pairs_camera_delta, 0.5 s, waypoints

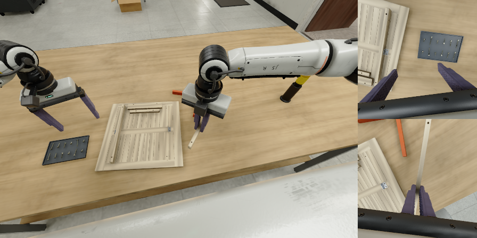R 76 28 534, 0 58 82, 88 38 -27, 11. L -373 6 550, 1 58 82, -89 37 -25, 115. Base. Head -12 55. Camera 535, 0 -57 -82

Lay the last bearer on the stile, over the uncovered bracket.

R: position x=-111 y=+15 z=-5 rotation rx=-0.4 ry=-15.6 rz=-21.8 grip=-11 | L: position x=-71 y=-2 z=-3 rotation rx=+0.1 ry=+8.5 rz=+12.4 | base forward=+0 left=+0 turn_left=+0.1
